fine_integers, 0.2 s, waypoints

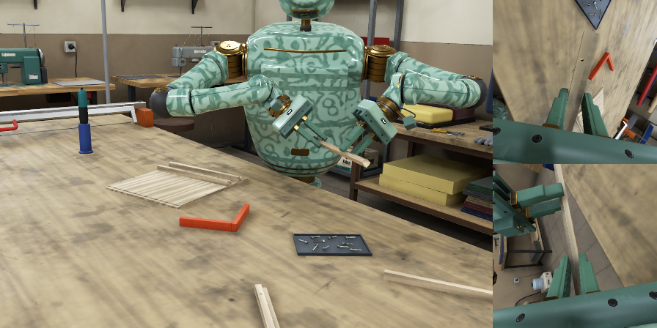R 473 43 149, 31 77 -56, 30 -64 -71, 13. L 579 107 147, 30 -64 -71, 31 -64 71, 22. Base. Camera 1797 -40 439, -96 -8 -26, -9 100 2
47345,4295,14883,-22071,-1728,-5300,1339,57912,10665,14743,23078,5244,2114,2194,0,0,0

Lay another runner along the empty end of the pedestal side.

47346,4291,14890,-22065,-1729,-5308,60,57935,10593,14774,23080,5244,2113,5,9,14,4
